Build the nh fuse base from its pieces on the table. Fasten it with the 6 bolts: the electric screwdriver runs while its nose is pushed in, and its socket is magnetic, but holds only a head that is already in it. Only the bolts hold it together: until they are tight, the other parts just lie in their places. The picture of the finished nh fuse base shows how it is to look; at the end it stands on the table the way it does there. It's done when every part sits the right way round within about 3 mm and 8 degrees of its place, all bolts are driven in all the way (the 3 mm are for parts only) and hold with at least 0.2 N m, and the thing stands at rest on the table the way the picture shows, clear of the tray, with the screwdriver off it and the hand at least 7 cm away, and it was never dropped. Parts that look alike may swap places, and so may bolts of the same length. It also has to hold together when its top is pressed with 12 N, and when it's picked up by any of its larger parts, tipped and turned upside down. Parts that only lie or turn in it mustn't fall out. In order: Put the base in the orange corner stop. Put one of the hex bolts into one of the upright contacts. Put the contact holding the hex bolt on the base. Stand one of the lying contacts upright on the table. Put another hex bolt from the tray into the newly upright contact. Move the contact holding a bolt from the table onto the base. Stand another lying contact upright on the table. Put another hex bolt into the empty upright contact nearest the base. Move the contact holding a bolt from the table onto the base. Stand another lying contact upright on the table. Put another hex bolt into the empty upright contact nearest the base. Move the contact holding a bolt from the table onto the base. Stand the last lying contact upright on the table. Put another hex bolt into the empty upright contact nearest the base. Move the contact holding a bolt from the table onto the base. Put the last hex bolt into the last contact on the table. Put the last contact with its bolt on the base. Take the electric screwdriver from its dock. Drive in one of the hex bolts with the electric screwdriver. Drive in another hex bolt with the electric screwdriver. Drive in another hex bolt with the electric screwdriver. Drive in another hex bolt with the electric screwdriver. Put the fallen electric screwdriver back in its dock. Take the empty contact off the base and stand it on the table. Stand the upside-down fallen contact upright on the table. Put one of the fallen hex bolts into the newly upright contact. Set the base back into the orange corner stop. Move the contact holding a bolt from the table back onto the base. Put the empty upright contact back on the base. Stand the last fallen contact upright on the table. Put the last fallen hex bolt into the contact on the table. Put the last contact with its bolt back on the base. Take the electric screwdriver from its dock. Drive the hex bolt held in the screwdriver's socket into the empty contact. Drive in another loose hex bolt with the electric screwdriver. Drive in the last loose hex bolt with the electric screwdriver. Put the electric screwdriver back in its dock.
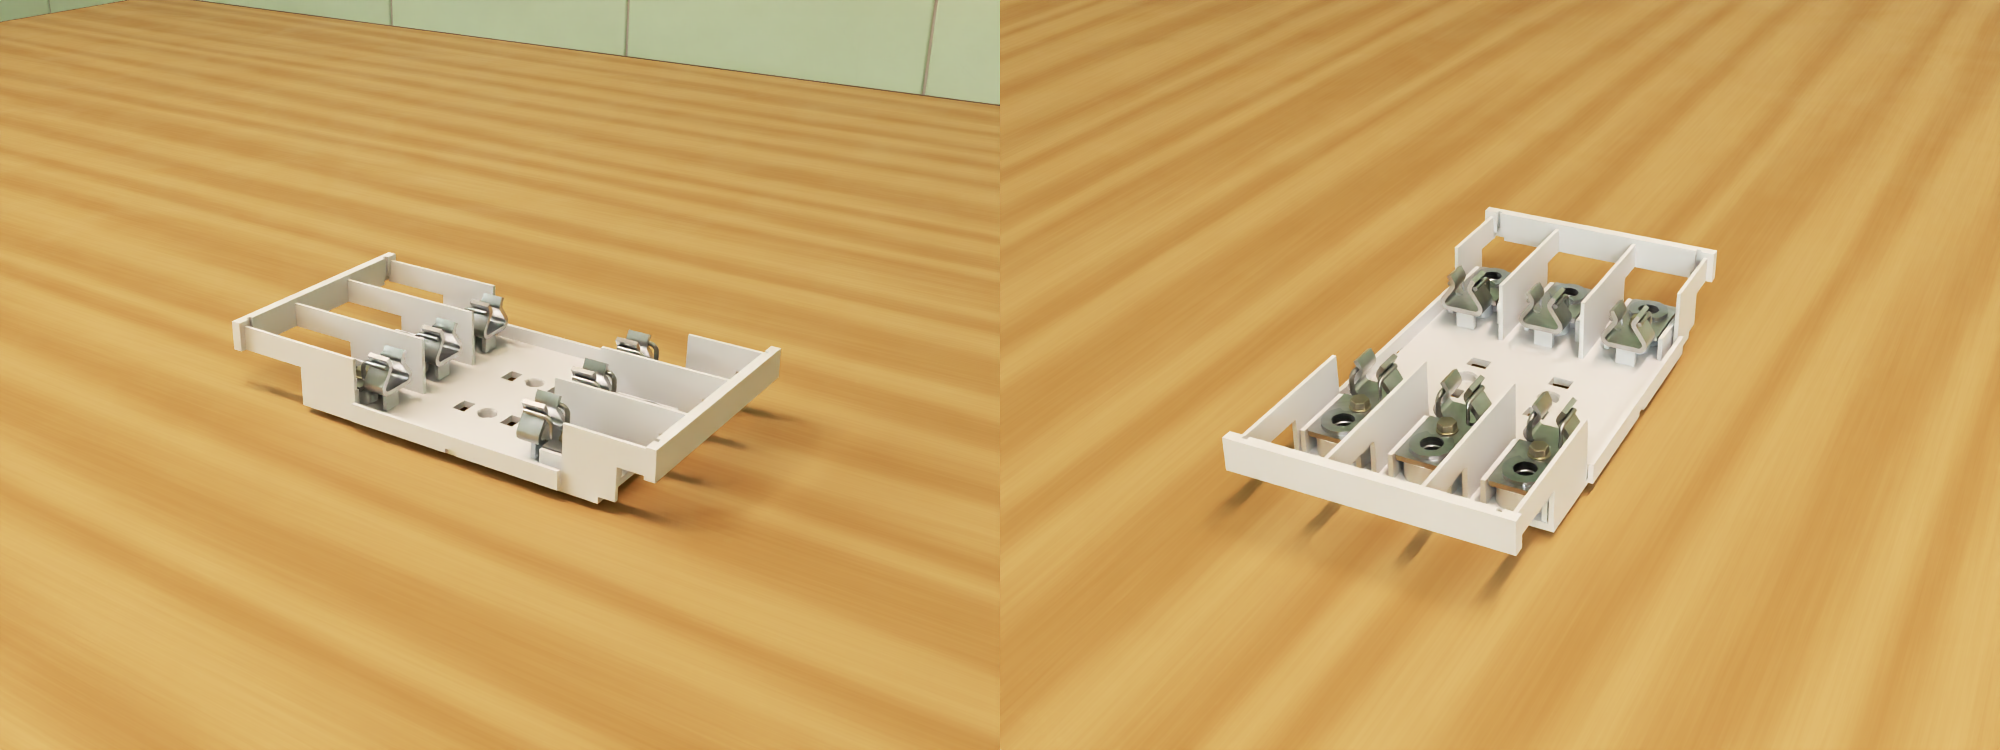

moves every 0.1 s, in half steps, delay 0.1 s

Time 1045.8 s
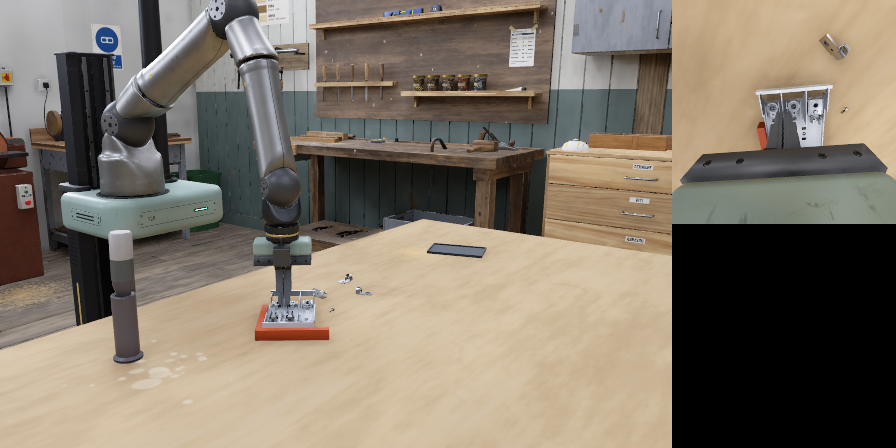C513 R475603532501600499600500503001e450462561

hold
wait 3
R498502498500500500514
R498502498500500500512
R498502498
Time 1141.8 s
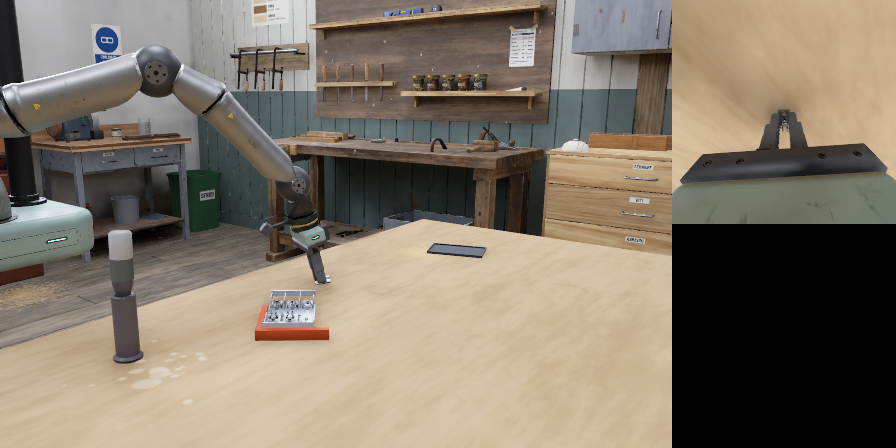C513 R491605578525597507462503593013e413490550

R500498500500502500529
R502488500498510502500
R502476502498524506500
R502482502500550510500
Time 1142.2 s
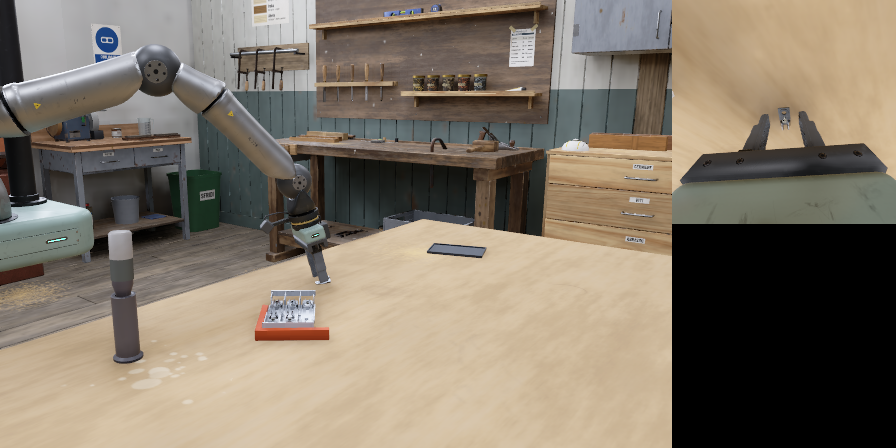C513 R492603578524597505468503595042e412489551

R500494502501572514500
R500498502501584516500
R502496502503586516500
R502498502507586516500
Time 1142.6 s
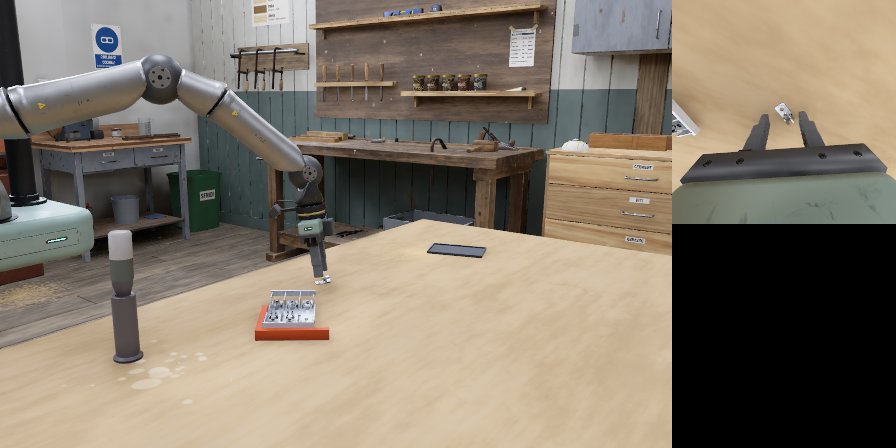C513 R492601578513599495523502597042e411493559

R502500502511588516500
R502500502513582511500
R502500500510574508500
R502498502508556506500
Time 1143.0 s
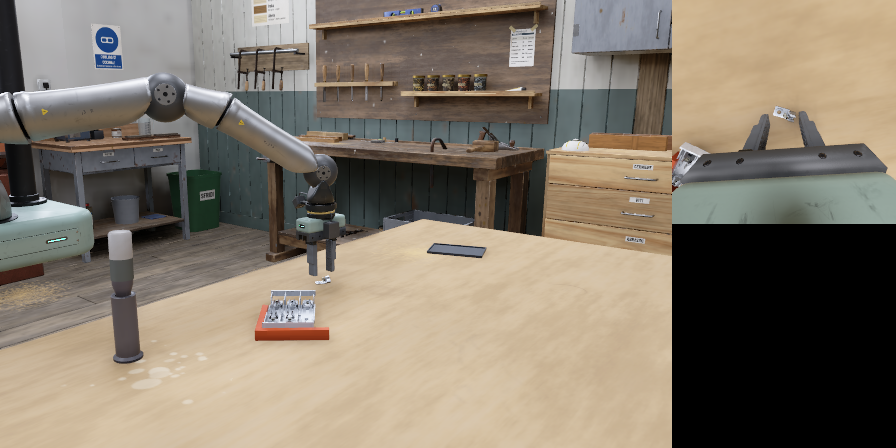C513 R493601579500600499577501563042e413502560

R502500502508538504500
R500502500504522502500
R500500500502512500500
R500500502502508500500
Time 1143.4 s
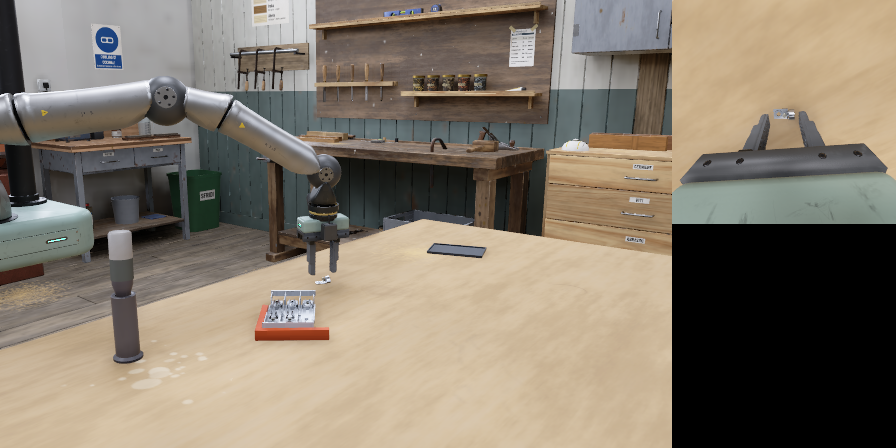C513 R493601579498600503592500540042e414504559

R500498500
hold
R500500500500500500500
hold
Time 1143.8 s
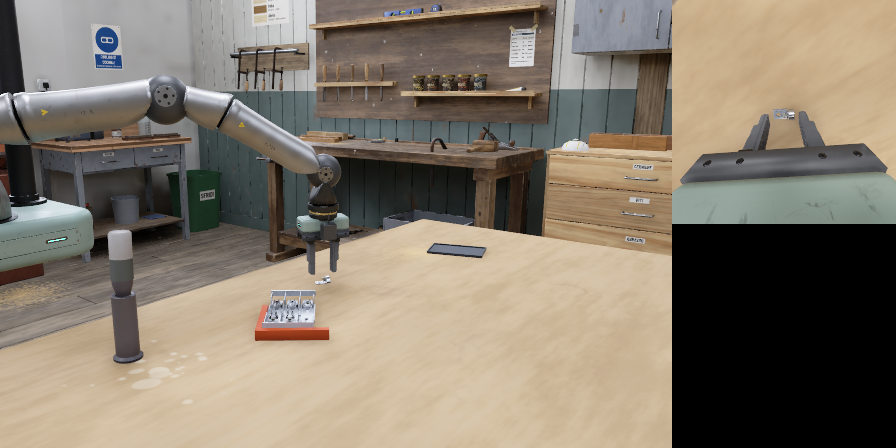C513 R493601579498600504592500538042e414503559

hold
hold
hold
hold
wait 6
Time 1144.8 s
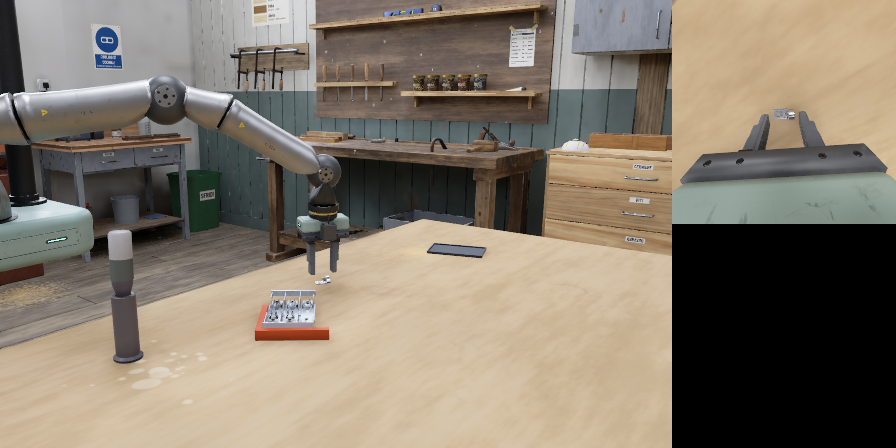C513 R493601579498600504592500538042e414503559

R500510500
R500528500500502500500
R500534498500504500500
R500520498
hold
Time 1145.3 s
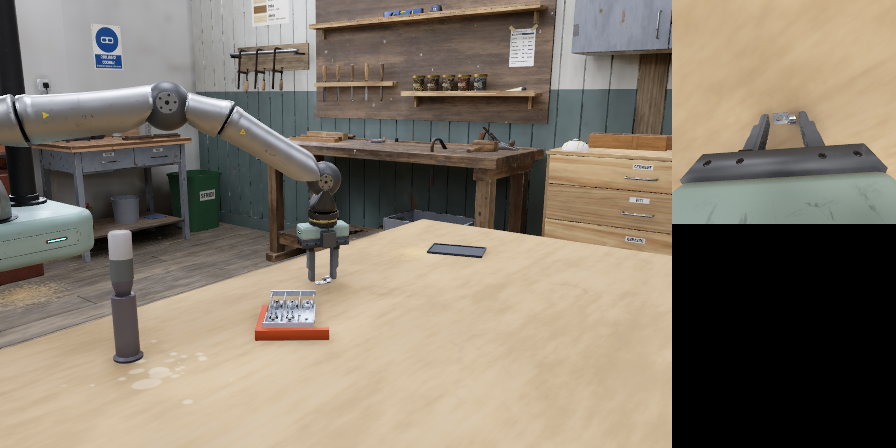C513 R493606578498600504593500537042e414507559

hold
hold
hold
hold
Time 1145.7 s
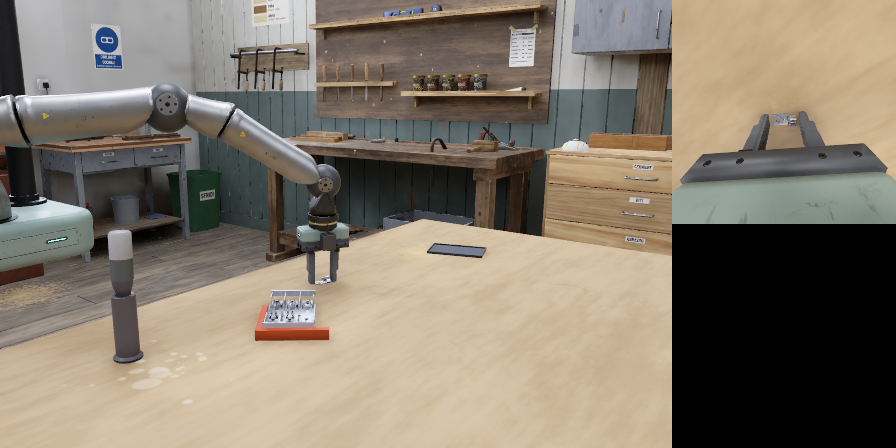C513 R493606578498600504593500537042e415507559

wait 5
R500502500
R500504500500500500497
hold
R500502500500500500497
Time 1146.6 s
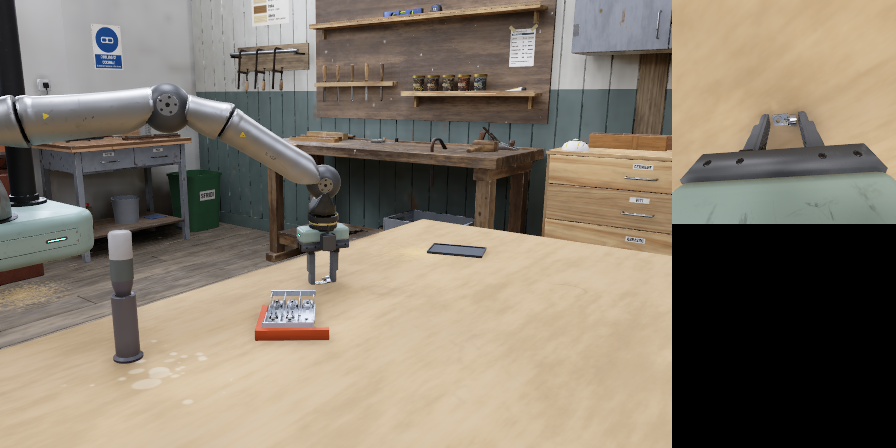C513 R493607578498600504593500537038e415508559

hold
R500502500500500500497
hold
R500502500500500500497
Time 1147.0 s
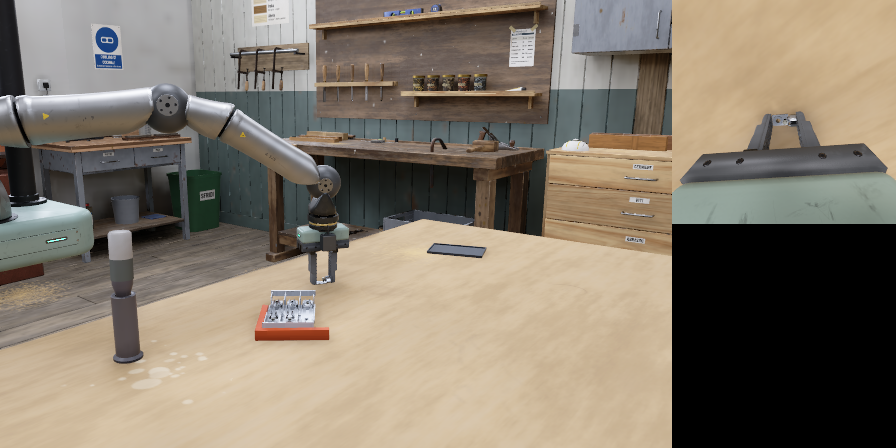C513 R493607578498600504593500537034e415508559

hold
hold
hold
hold
hold
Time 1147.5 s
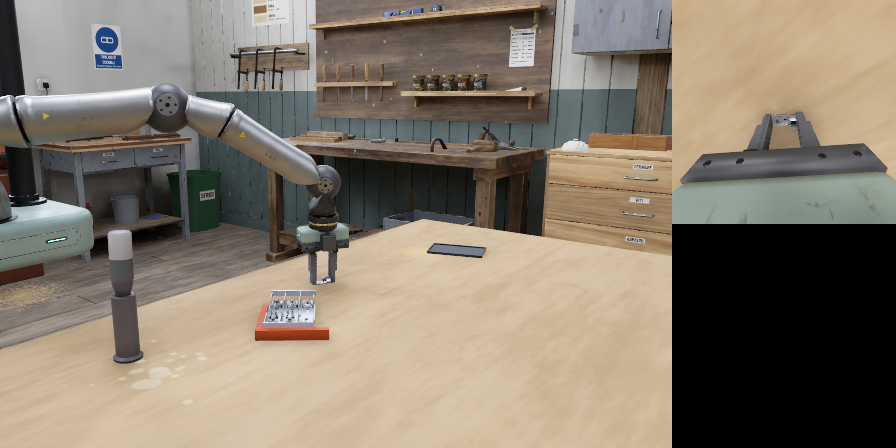C513 R493607578498600504593500537034e415508559

hold
hold
hold
hold
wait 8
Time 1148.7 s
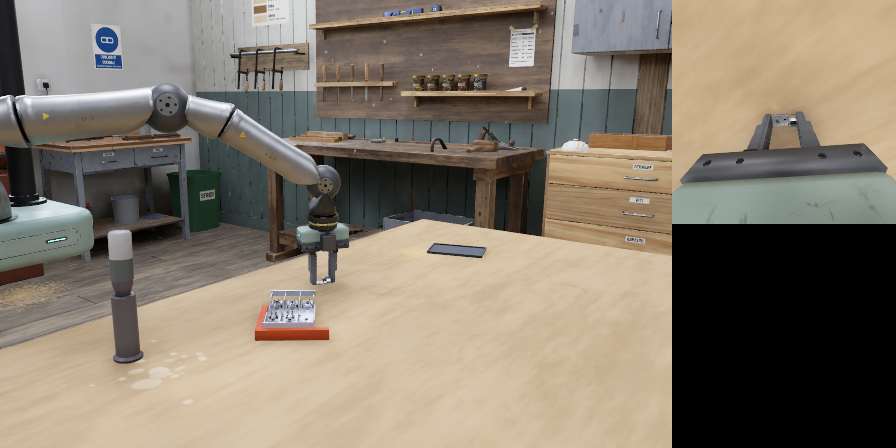C513 R493607578498600504593500537034e415508559

hold
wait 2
R500490498
R500464498
R500438490500498500500
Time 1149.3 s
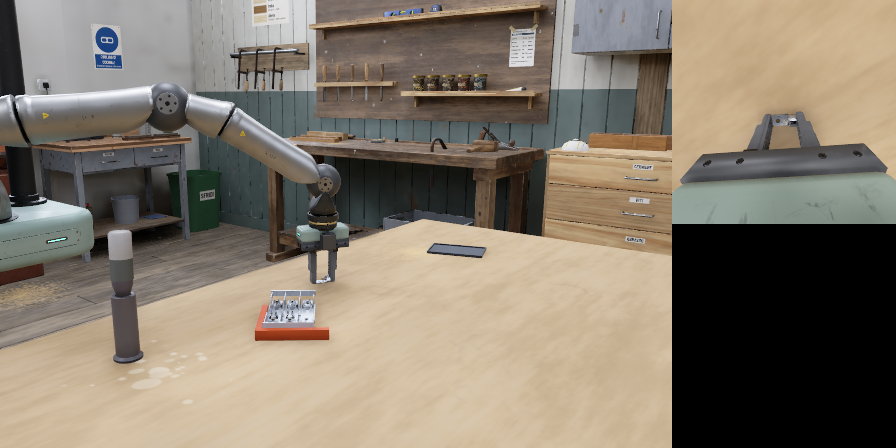C513 R493603578499600504593500537034e414505558

R497424476500492502500
R496432458500482502500
R493462438500466500500
R493488424500454500500
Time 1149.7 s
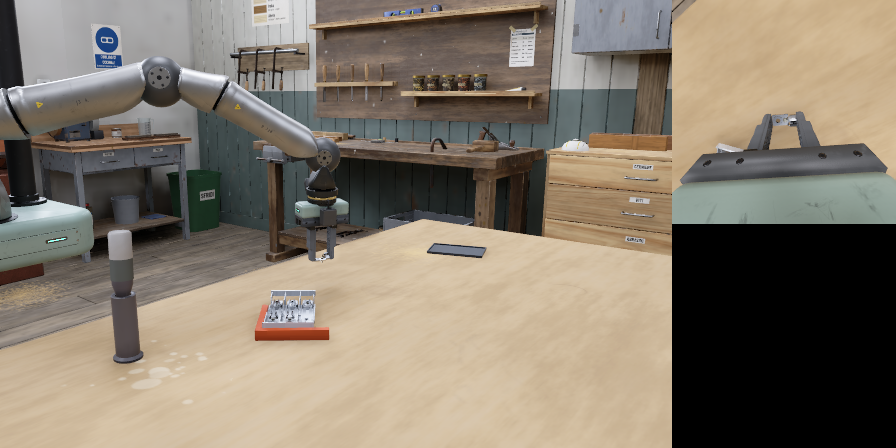C513 R492590571498600504588500547034e413494556

R494500416500452502500
R494504412500454502500
R492504412500454500500
R492504412498454500500
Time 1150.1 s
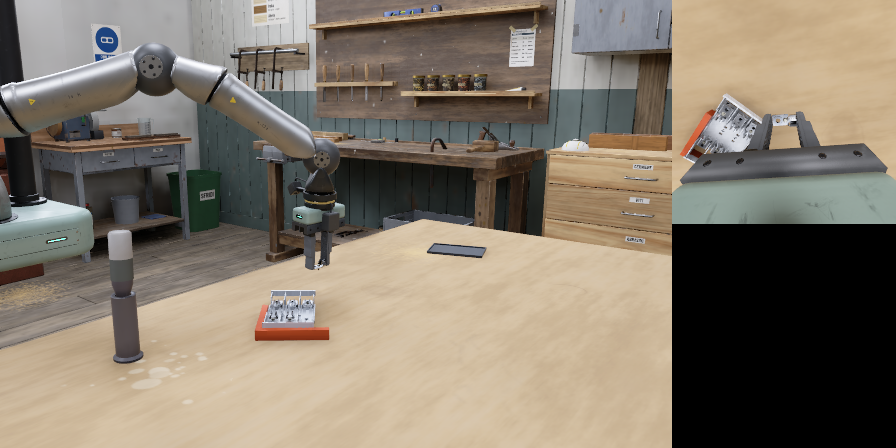C513 R491590552496600503566500575034e414489545

R492506414498454500500
R494506414500454500500
R494504412500454500500
R494504412500454500500
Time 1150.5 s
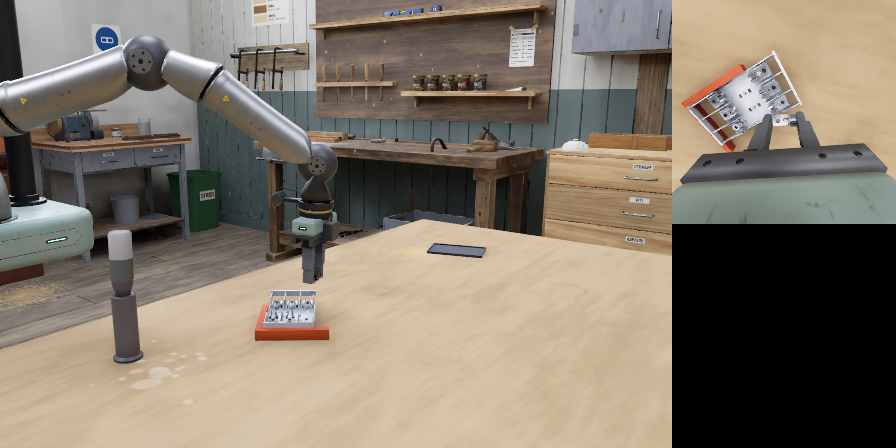C513 R489592531496600501531500595034e414486530

R490502416500454500500
R491506424500460500500
R493518444500470500500
R496526466498482500500
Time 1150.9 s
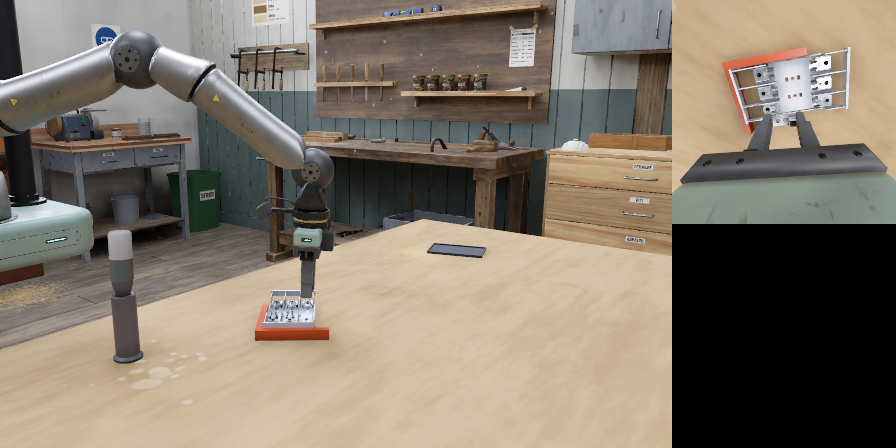C513 R487593516495600500503500600034e414486521

R497524486498492500500
R498518496
R500512498
R502506500
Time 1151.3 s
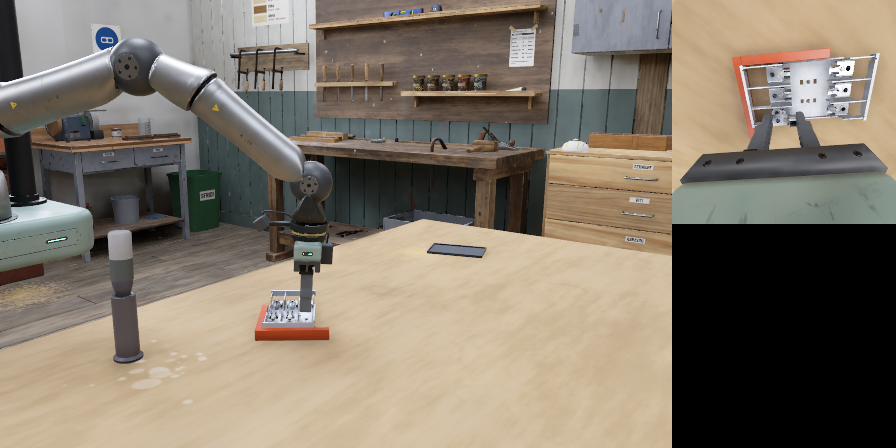C513 R487598513495600499497501600034e415489518

R502504500
hold
hold
hold
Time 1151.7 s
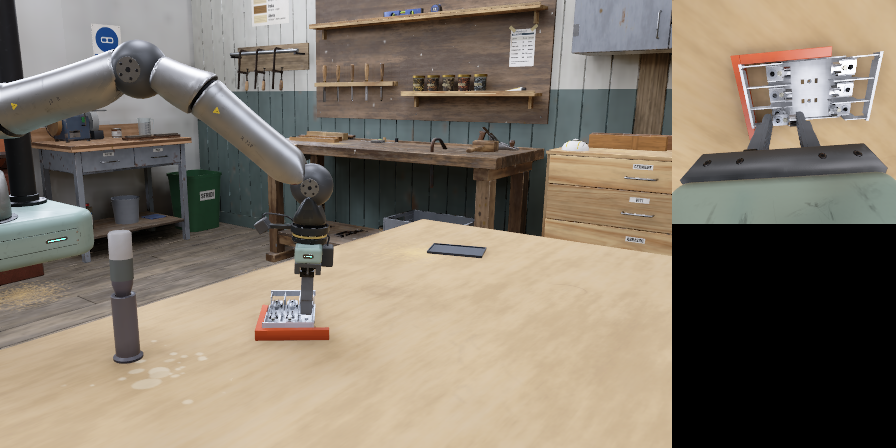C513 R487599512495600499497501600033e415490518

hold
hold
hold
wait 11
R498502498
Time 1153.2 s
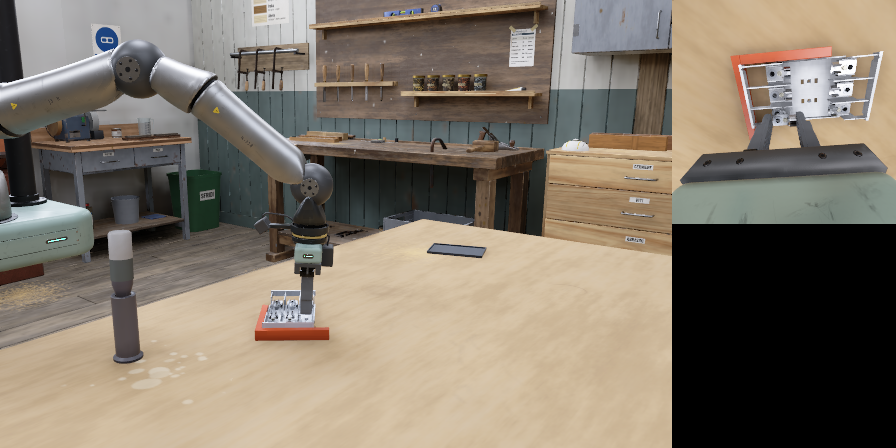C513 R487599512495600499497501600033e415490518

R498504496498500498500
R498504494
R498502498498500500500
hold
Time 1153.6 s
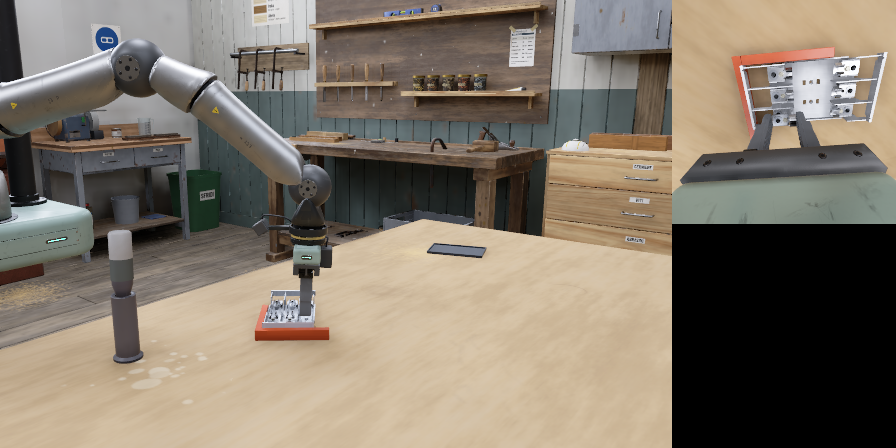C513 R487599512496600498497502600033e415489518

R500500500
hold
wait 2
R500508500
R500516500
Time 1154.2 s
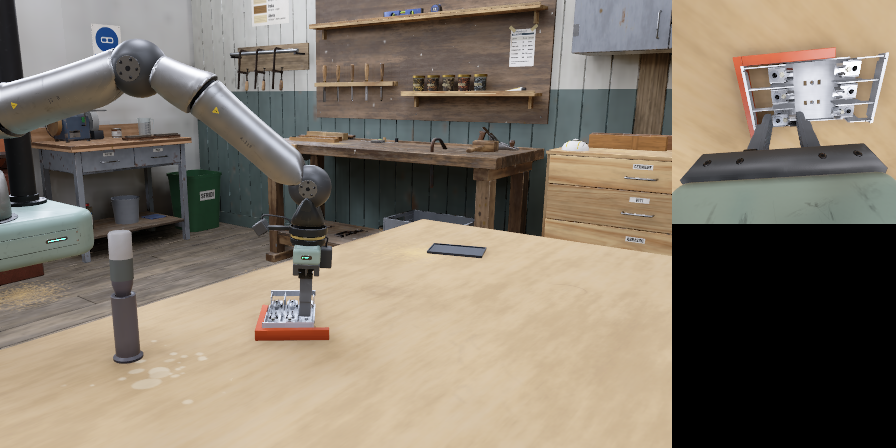C513 R486599512496600498497502600033e415489519

R500516500
R502508500
hold
R500500500
